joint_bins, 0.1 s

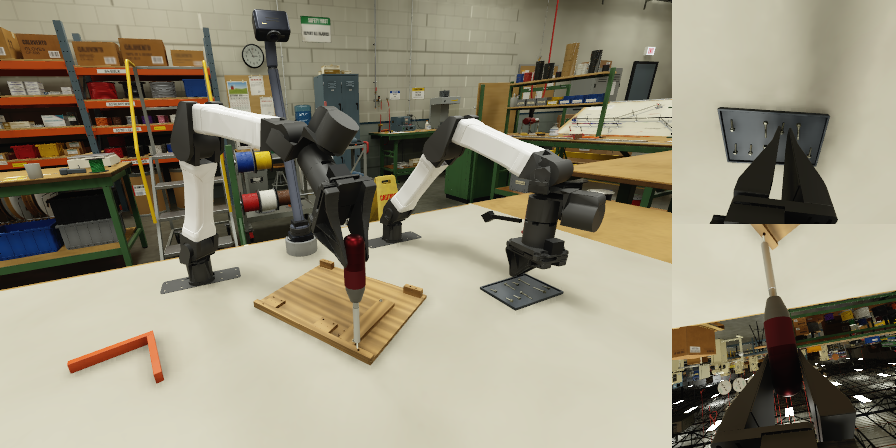R joints 38 16 85 27 116 19, 494 -42 954, 83 8 -56, -10 100 0, 35. L joints -13 38 73 69 90 -21, 440 402 794, 0 0 -100, 14 99 0, 11. Camera 891 -222 1161, -88 34 -33, 38 93 -5

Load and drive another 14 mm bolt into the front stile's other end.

129 128 128 128 129 129 85 128 128 132 124 128 132 36
